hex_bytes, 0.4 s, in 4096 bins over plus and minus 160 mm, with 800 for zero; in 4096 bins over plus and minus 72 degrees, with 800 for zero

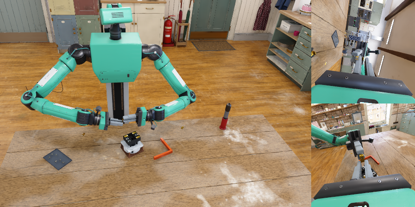R -154 943 1107, 95 26 15, 16 0 -99, 10. L -128 917 1114, -94 -6 -35, 6 -100 -1, 10. Base. Camera 1166, 3 58 81, 100 -5 0

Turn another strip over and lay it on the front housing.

800800800800800800EE1802801808800800800FF9800800800
